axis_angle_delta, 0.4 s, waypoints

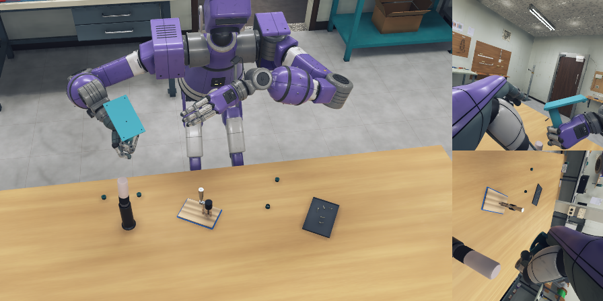R 489 -360 293, 86 -14 -49, 1 97 -25, 0, tips 35 65 102, 20 41 64, 5 40 64, -10 38 59. L 436 -145 422, -14 -83 -53, -83 39 -39, 96, tips 15 12 123, 21 -106 124, 4 -106 125, -13 -107 122. Base. Camera 1502 -246 1362, -68 13 -72, 17 99 3

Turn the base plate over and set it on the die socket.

right position: -0.6 4.1 -0.3; rotation: -0.71 0.03 0.70 25.9; thumb: 0.0 0.0 0.0; index: 0.0 0.7 -0.6; middle: 0.0 0.7 -0.6; ring: -0.1 0.6 -0.4
left position: 0.0 0.0 0.0
base: 0.0 0.0 0.0
